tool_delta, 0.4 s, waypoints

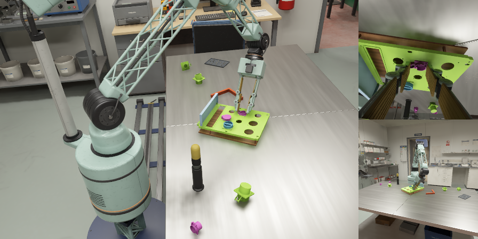R 246 878 1329, -28 80 -53, 89 1 -45, 43. Base. Camera 1708, -5 57 82, 100 9 0

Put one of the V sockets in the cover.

R500500500500500500515
